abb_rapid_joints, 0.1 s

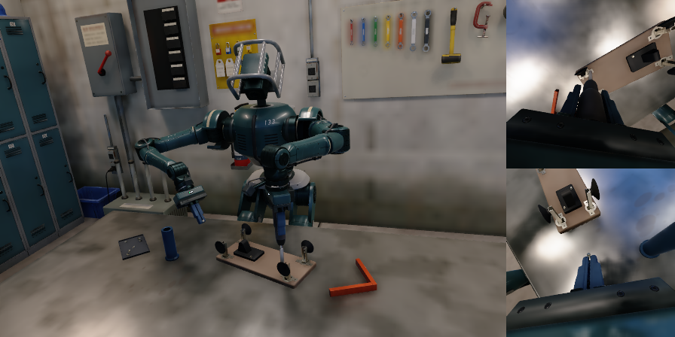R joints 75 60 -88 120 -103 47 1, 443 -124 83, 30 53 -79, 87 -49 0, 2. L joints 97 28 -92 54 -85 94 -32, 609 235 177, 1 -1 -100, -86 -51 0, 36. Torso joints 309. Base. Camera 1493 541 677, -87 -36 -32, -35 93 -10
T_ROB_R: MoveAbsJ [75.4,59.5,-88.2,120.3,-102.6,46.8,1.1], vmax, fine, tool0;
T_ROB_R: g_MoveTo 1.8;
T_ROB_L: MoveAbsJ [97.0,27.6,-91.6,54.3,-85.3,94.3,-32.5], vmax, fine, tool0;
T_ROB_L: g_MoveTo 35.8;
Set_torso [309.1];
Set_base [0.0,0.0,0.0];

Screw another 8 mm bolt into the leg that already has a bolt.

T_ROB_R: g_MoveTo 0.0;
T_ROB_L: MoveAbsJ [96.9,27.5,-91.7,54.4,-85.4,94.1,-32.4], vmax, fine, tool0;
T_ROB_L: g_MoveTo 0.0;
